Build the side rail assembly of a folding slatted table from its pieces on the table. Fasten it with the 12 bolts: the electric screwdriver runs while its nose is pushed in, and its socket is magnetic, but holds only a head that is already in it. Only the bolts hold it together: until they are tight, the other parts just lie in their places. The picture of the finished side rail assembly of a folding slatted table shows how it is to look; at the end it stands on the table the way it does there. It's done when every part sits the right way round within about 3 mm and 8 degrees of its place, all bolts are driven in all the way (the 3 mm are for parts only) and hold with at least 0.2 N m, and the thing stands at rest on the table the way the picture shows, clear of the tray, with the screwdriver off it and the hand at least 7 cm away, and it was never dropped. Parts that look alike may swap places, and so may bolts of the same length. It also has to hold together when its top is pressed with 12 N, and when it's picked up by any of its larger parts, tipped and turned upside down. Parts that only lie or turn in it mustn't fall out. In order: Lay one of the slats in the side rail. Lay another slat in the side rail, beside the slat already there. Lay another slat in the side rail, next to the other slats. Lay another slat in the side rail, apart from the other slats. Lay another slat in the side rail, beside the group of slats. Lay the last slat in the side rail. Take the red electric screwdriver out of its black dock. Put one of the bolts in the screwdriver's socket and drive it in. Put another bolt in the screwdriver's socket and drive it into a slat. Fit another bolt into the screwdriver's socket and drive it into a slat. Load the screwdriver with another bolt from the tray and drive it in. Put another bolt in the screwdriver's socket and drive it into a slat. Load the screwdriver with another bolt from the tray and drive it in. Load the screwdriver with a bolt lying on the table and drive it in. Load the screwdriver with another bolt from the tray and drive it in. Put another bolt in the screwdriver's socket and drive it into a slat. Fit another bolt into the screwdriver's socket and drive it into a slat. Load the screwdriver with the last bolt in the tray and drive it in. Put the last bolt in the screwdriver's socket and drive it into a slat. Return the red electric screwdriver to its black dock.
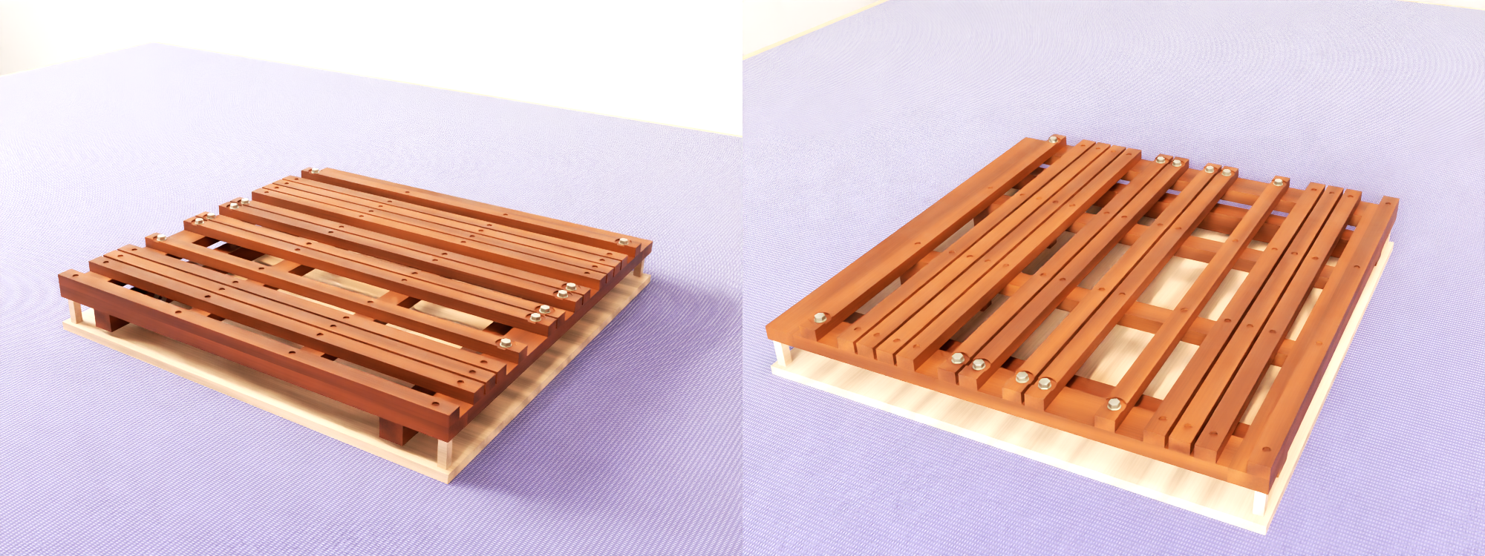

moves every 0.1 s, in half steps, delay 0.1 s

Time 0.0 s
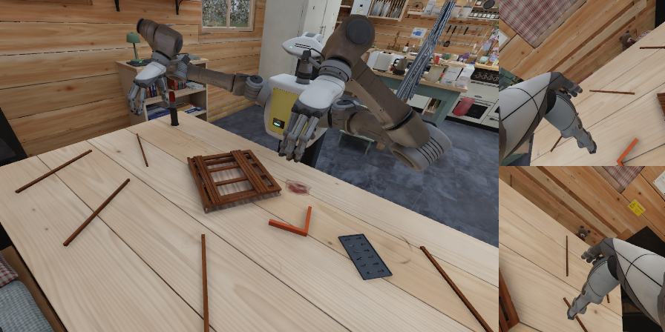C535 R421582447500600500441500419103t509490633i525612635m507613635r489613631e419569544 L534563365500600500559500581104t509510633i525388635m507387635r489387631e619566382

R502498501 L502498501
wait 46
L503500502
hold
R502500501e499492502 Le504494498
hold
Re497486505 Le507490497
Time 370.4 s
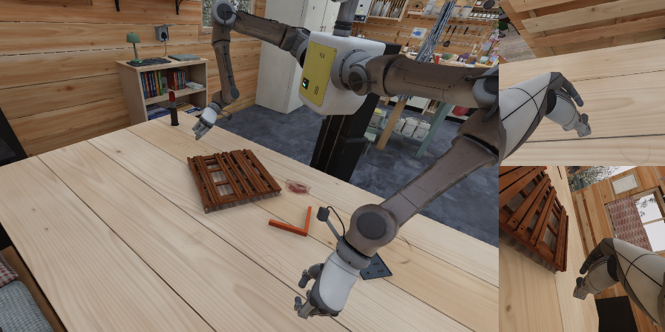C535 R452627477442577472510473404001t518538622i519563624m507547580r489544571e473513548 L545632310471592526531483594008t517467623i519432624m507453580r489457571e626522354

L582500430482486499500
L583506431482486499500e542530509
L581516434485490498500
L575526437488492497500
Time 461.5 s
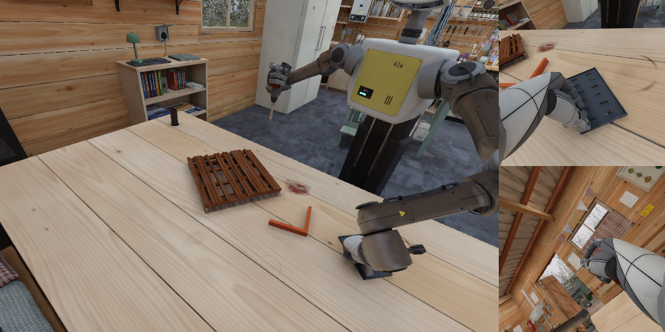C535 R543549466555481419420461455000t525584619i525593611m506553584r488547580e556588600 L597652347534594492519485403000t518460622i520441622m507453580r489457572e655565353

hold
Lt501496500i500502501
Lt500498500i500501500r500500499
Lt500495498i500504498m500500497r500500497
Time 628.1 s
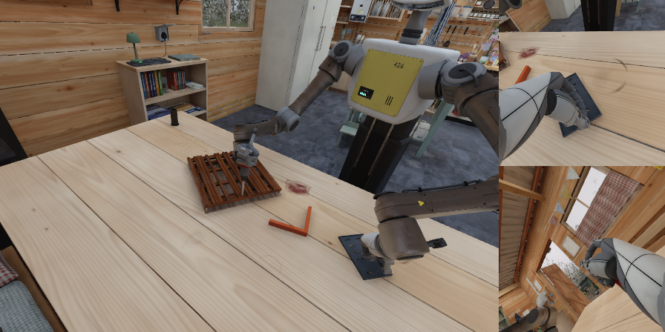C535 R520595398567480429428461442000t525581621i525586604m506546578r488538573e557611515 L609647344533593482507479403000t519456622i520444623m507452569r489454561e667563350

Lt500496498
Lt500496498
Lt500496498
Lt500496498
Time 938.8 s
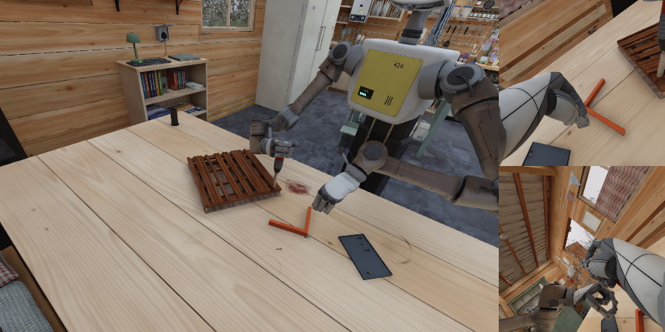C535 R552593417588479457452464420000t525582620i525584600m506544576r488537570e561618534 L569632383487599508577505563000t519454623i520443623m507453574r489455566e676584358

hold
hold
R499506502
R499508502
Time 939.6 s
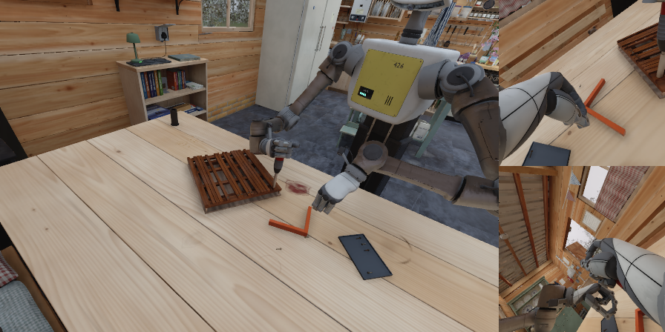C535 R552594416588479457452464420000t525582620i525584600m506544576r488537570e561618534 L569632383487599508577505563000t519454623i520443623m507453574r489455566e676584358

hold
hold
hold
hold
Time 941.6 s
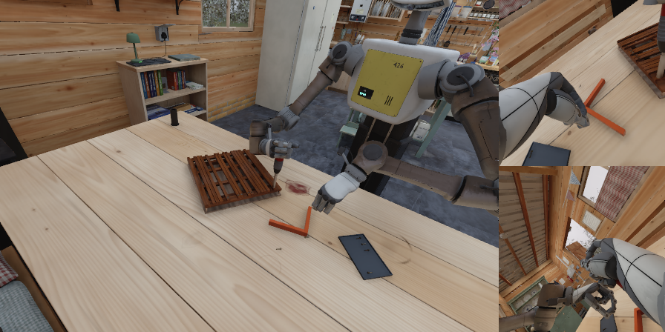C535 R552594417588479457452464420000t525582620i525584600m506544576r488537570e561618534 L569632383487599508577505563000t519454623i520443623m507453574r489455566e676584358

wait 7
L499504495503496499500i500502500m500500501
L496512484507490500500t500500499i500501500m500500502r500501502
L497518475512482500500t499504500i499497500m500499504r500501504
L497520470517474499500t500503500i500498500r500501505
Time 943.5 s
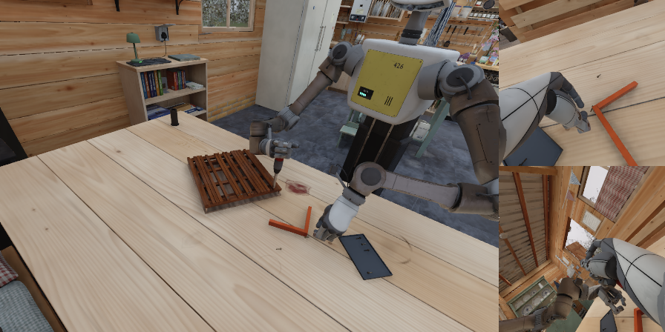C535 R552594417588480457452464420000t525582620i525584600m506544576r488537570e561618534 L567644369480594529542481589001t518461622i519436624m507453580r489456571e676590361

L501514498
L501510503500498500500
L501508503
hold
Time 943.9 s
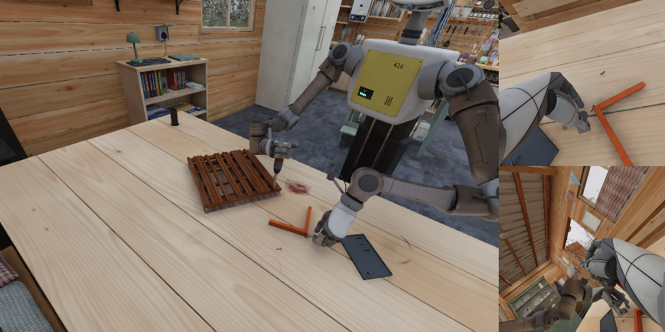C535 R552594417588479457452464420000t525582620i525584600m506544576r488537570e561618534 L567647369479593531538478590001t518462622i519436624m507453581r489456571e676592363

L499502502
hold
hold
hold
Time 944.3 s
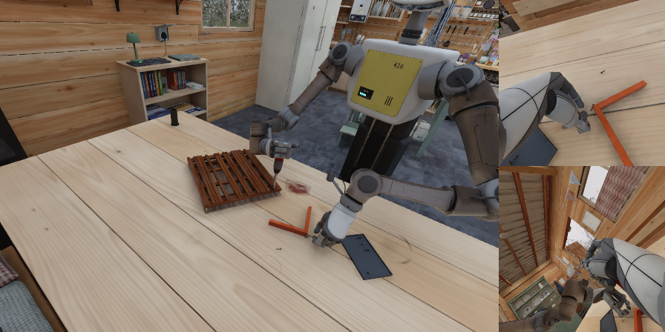C535 R552594417588479457452464420000t525582620i525584600m506544576r488537570e561618534 L567648369479593531538478590001t518462622i519436624m507453581r489456571e676593363

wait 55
L498502503
L490508506
L486512508
L484512507e483504506
L490512506
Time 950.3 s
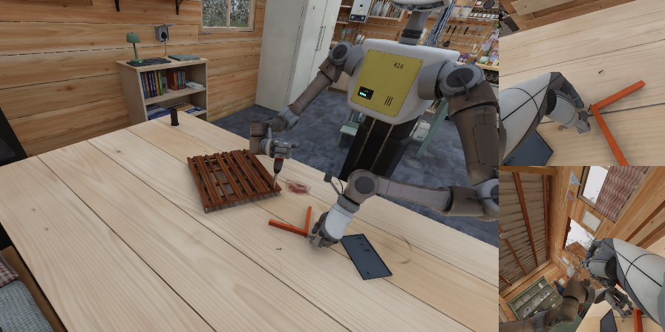C535 R552594417588479457452464420000t525582620i525584600m506544576r488537570e561618534 L565650369479593531538478590001t518462622i519436624m507453581r489456571e673594364

R501508503 L495512504
L498512503
L499510502
L499508502
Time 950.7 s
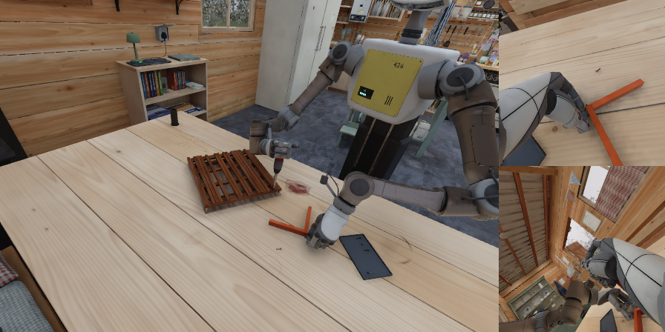C535 R552594417588480457452463420000t525582620i525584600m506544576r488537570e561618534 L564653370479593531538479590001t518462622i519437623m507453581r489456571e672595365

R499508502499500495500
L499506502i500498502
L498506499
L498506499i499497503
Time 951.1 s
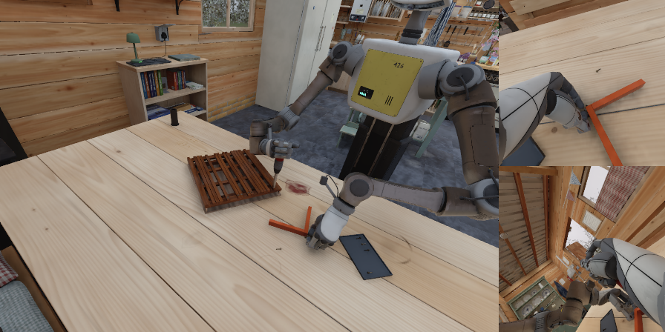C535 R552594416588479457452463420000t525582620i525584600m506544576r488537570e561618533 L563653369479593531538479590000t518462622i519439622m507453580r489456571e672595365

L497504498i499495504
L496504495i498494504
L497504493i498493504
L499504495i498491504
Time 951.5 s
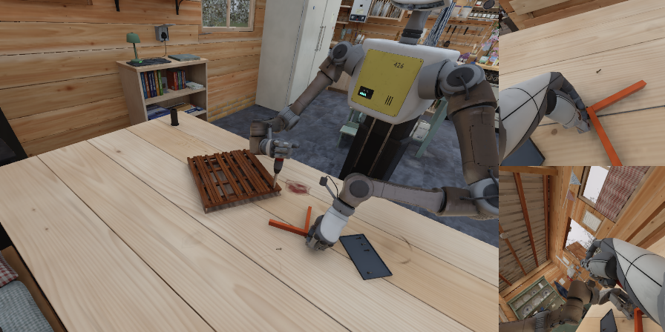C535 R552594417588480457452463420000t525582620i525584600m506544576r488537570e561618533 L563653368479593531538479590000t518462622i519441622m507453580r489456571e672595365

R499506502 L499504497500500500500
Li498490505
Lt501497500i500499503
Lt501495500i500502502
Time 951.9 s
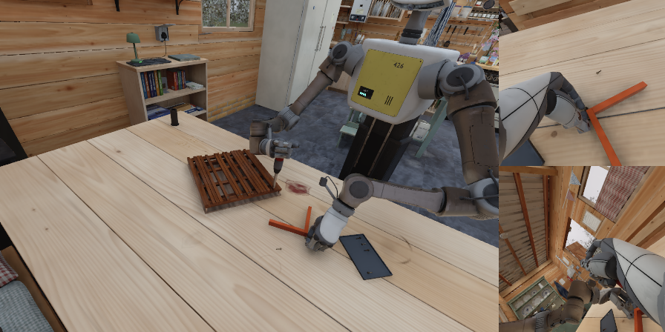C535 R552594417588479457452463420000t525582620i525584600m506544576r488537570e561618533 L562653368478593531538479590000t518462622i519441622m507453580r489456571e672595365

Li500503501
Lt501495500i500502501
Lt500498499i500501500m500500499
L502504504t500495498i500504498m500500497r500500497
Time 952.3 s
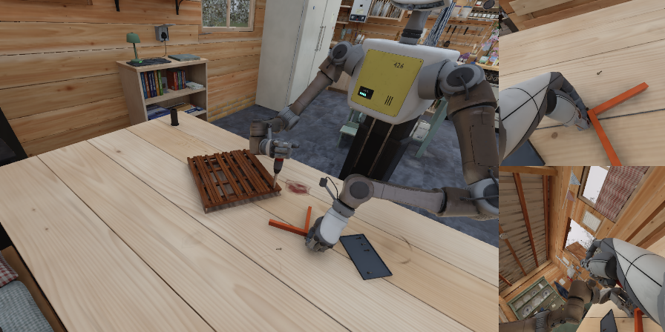C535 R552594416588479457452464420000t525582620i525584600m506544576r488537570e561618533 L562653367478593531538479590000t518457623i520444623m507453580r489456571e672594365

Li501504498m500500496
Lr500500497
Lm500500497r500500497
Lt500495498m500500497r500500497
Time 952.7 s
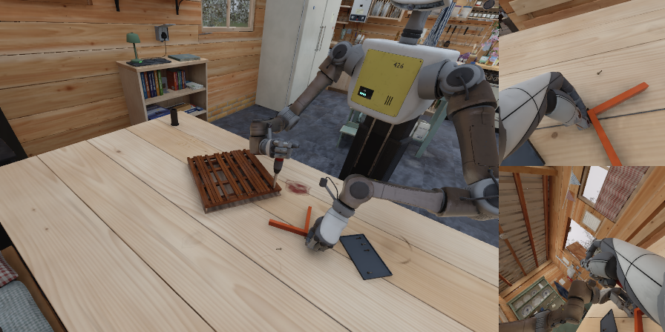C535 R552594416588479457452464420000t525582620i525584600m506544576r488537570e561618534 L562653367478593531538479590000t519456622i520444623m507452577r489456568e672594365

Lt500495498m500500497r500500497
Lt500495498m500500497r500499497
Lm500500497r500499497
L501500503t500496499m500500497r500499497
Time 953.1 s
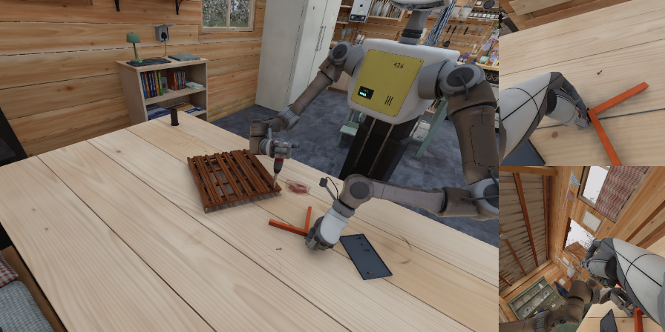C535 R552594416588479457452464420000t525582620i525584600m506544576r488537570e561618534 L563653367478593531538479590000t519456622i520444623m507452572r489456564e672594365

L502496501m500500497r500499498
L504492498m500499498
L506486494r500499499
L507482492i500505498
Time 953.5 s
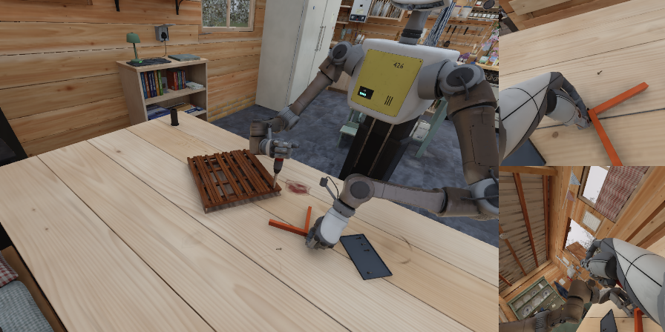C535 R552594416588479457452464420000t525582620i525584600m506544576r488537570e561618534 L563652367479593531538479590000t519456622i520444623m507452569r489455562e672594365

L505480491
L502480492
L501486494
L501492498
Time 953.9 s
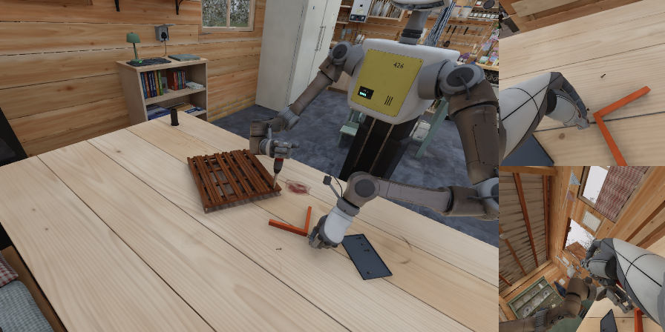C535 R552594416588479457452464420000t525582620i525584600m506544576r488537570e561618534 L564649365479593531538479590000t519456622i520445624m507451569r489454561e673592363

hold
hold
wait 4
Lt500496498
Lt500496498
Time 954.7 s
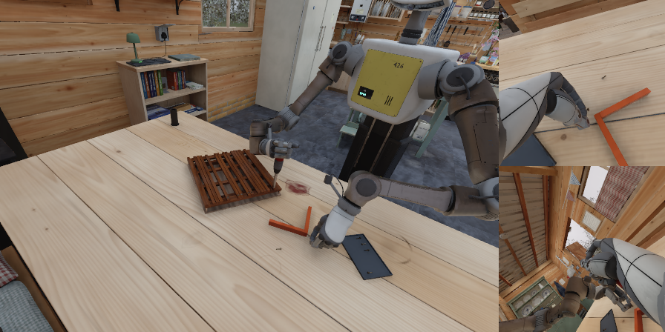C535 R552594416588479457452464420000t525582620i525584600m506544576r488537570e561618534 L564648365479593531538479590000t519456622i520445624m507451569r489454561e673592363

Lt500496498
Lt500496498i501504497
Lt500496498
hold
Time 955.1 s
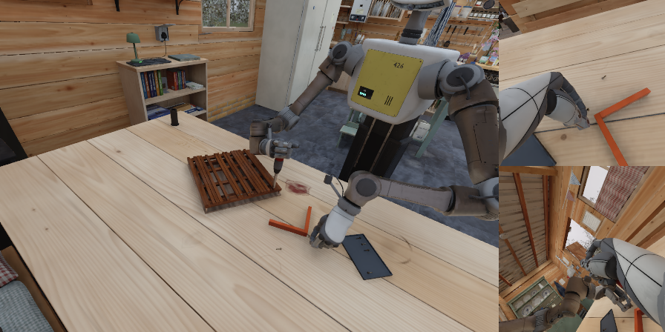C535 R552594416588479457452464420000t525582620i525584600m506544576r488537570e561618534 L564648365479593531538479590000t519456622i520444623m507451569r489454561e673592363

Lt500496499
Lt500496499
Lt500496499
Lt500496499
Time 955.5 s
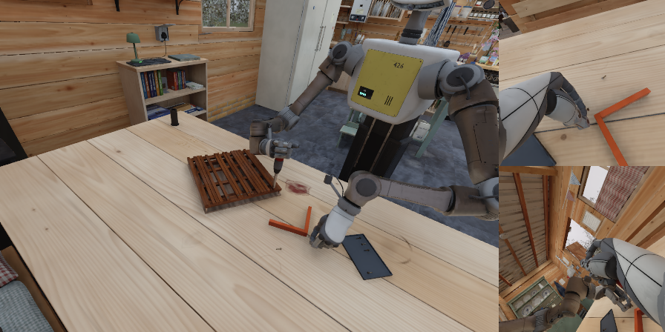C535 R552594416588479457452464420000t525582620i525584600m506544576r488537570e561618534 L564648365479593531538479590000t519456622i520444623m507451569r489454561e673592363

Li501505497
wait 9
Lt500497499
Lt500497499
Lt500497499
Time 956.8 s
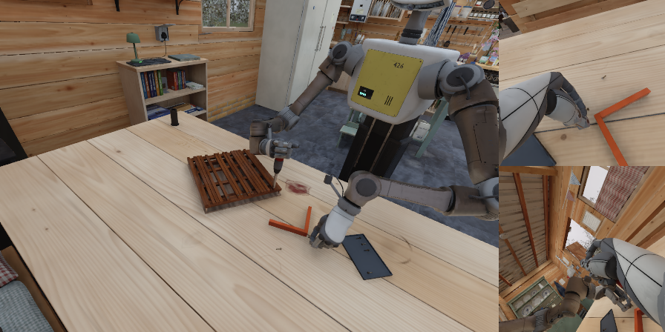C535 R552594416588479457452464420000t525582620i525584600m506544576r488537570e561618534 L564648365479593531538479590000t519456622i520444623m507451569r489454561e673592363

Lt500497499
Lt500497499
Lt500497499
Lt500497499
Lt500497499
Lt500497499
Lt500497499
Lt500497499
Lt500497499
Lt500497499
Lt500497499
Lt500497499
Lt500497499
Lt500497499
Lt500497499
Lt500497499
Lt500497499i501506497
Lt500497499
Lt500497499
Lt500497499
Lt500497499
Lt500497499
Lt500497499
Lt500497499
Lt500497499
Lt500497499
Lt500497499
Lt500497499
Lt500497499
Lt500497499
Lt500497499
Lt500497499
Lt500497499
Lt500497499
Lt500497499
Lt500497499
R501504503 L501496498t500497499
R501498503 L500490496t500497499
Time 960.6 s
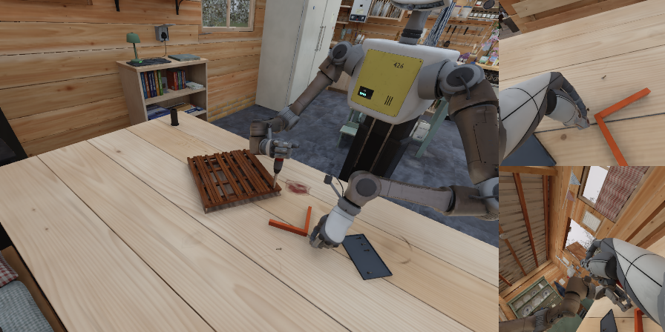C535 R552594416588479457452464420000t525582620i525584600m506544576r488537570e561618534 L564648365479593531538479590000t519456622i520445623m507451569r489454561e674591363

R501494503 L500484493501500503500t500497499e501488491
R500490504 L500484493501500505500t500497499
R501490503 L501486494t500497499
R501490503 L503488495501498505500t500497499
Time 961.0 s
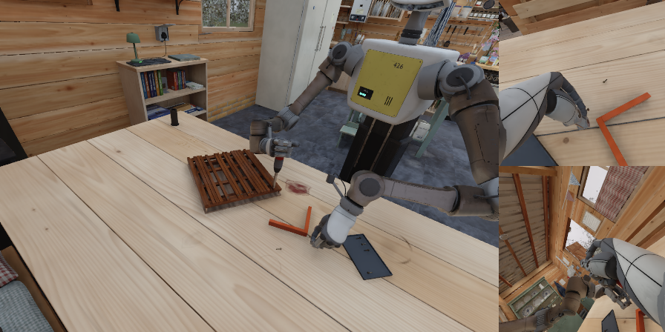C535 R551593417588478457452464420000t525582620i525584600m506544576r488537570e561618534 L564645363476592532538479590000t519456622i520445623m507451569r489454561e675590361

R502488504498498499500r500502495 L502486497501498505500t500497499
R501490505499496502500 L502486497501500505500t500497499
R501494505499494502500 L500486493500500507500t500497499
R501496505500492500500 L501486491502498508500t500497499i501506496
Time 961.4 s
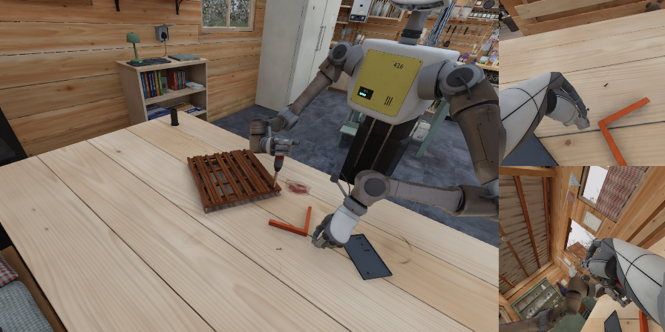C535 R551591417588477459453464419000t525582620i525584600m506544576r488536570e561618533 L564643361472591532539480590000t519456622i520445623m507451569r489454561e677589361

L501484491502498508500t500497499
R501494503501502503500e493494500 L502482492502498508500t500497499
R502492501501506503500 L502482492502498508500t500497499
R501490498499508502500 L501482491503498511500t500497499
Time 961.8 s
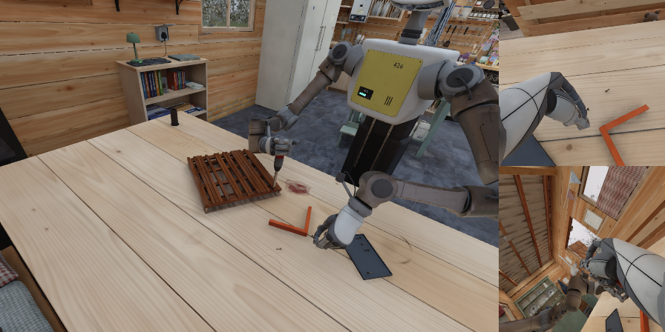C535 R551591417588477459454464419000t525582620i525584600m506544576r488536570e560617534 L563639359466588533538481590000t519456622i520445623m507451569r489454561e680588360

R501482498500508500500 L501482491503500511500t500497499
R500466500 L501482491501500510500t500497499
R494454494501502494500 L501480491502498508500t500497499
R479448480500504484500e480486483 L501480491502498508500t500497499
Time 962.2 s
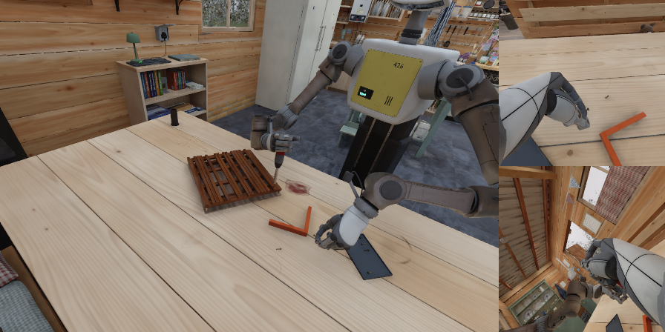C535 R551585416586475456450466421000t525582620i525584600m506544576r488536569e559616535 L563636357460585535539482590000t519456622i520445623m507451569r489454561e683588360

R465456465501506475500 L502480489503498511500t500497499
R457472455502508469500 L502482489503498511500t500497499
R454486449503508464500 L501484491501498510500t500496499
R452496448502508462500 L500480493501498510500t500496499
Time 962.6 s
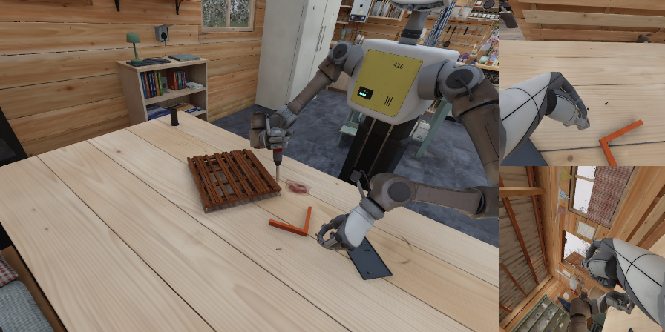C535 R541578406577458452440479423000t525582620i525584600m506544576r488536569e558615527 L563632354453581535539483590000t519456622i520445623m507451569r489454561e686588360

R450500447502510462500 L502480492501498510500t500497499
R450502447504510463500e506490448 L502482492503498511500t500497499
R448502446505510461500 L501482491504498509500t500497499
R449502449505510461500 L500482493502500508500t500496499
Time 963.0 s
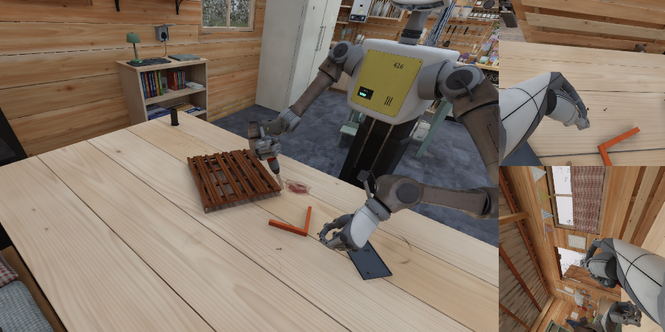C535 R530578394560440447433498426000t525582620i525584600m506544576r488536569e560613515 L563628352447577536539484591000t519456622i520445623m507451569r489454561e689588361

R450502447505510461500 L500482493499500509500t500496499
R453502446504510463500 L501482494501498510500t500497499e505496499
R451500445504510463500 L501484494502498508500t500496499
R451500445505510461500 L501486494503498507500t500494498i500503500
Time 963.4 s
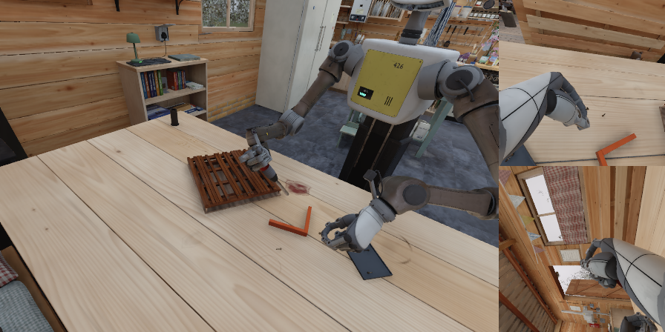C535 R518578382538428442431518430000t525582620i525584600m506544576r488536569e561609504 L562625350442573536539486591000t519456623i520446622m507451569r489454561e691587360

R452500443505510461500 L500488496501500505500i500503499
R460504439505508461500e500460434 L499488497501500505500t501495498i501504499
R482512445503508467500e506466443 L500486496501498505500r500500501
R517522459502506478500e515486463 L501486494500498504500m500500501
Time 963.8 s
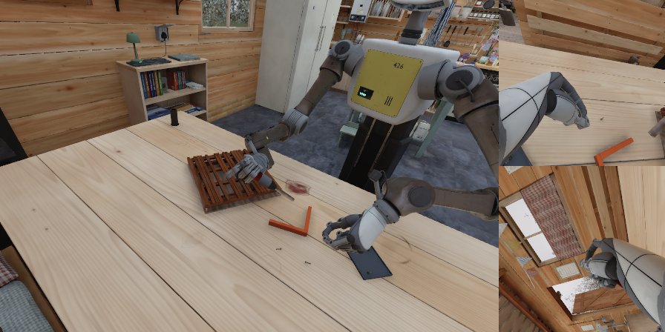C535 R509580369516422439434537435000t525582620i525584600m506544576r488536569e562603492 L562623348439570537539486591000t519455623i520446623m507451569r489454561e692587361

R535524477503504488500 L500486496500500504500t500496499i500502499m500501502r500501502
R533516492e516504493 L500488500m500501504r500501503
R521506501502500497500 L500488500m500501504r500501504
R514502504 L500492500i500502499m500500504r500501504
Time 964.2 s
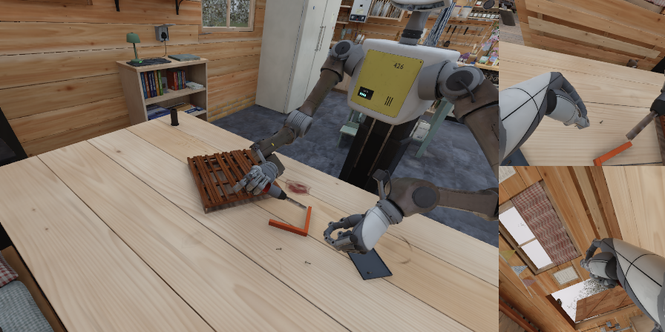C535 R515584366510422438435542436000t525582620i525584600m506544576r488536569e566604490 L562621347438569537539487591000t519455623i520445623m507453573r489455565e692586360

R510502503e497496498 L500494500
R508500502 L500494500
hold
R503498502e493494496 L502498501
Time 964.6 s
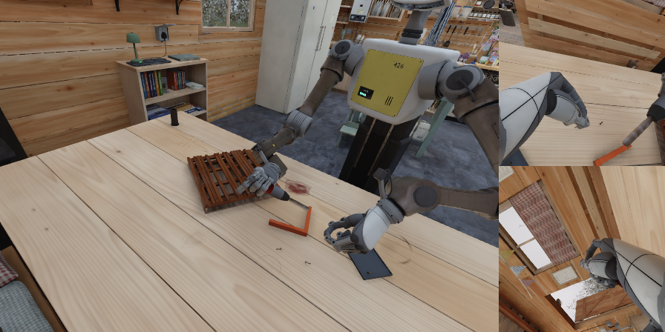C535 R516585366510422438436542436000t525582620i525584600m506544576r488536569e566605491 L562620347438569537539487591000t519455623i520445623m507453575r489456567e692586360

R503496502
hold
L501496503
hold
hold
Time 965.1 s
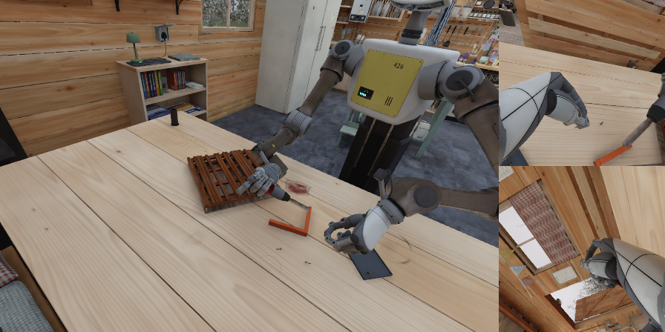C535 R517585365510422438436542436000t525582620i525584600m506544576r488536569e565604491 L562620347438569537539487591000t519455623i520445623m507453575r489456567e692586360

hold
R501496503499500497500
hold
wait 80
R488488504 L508500502
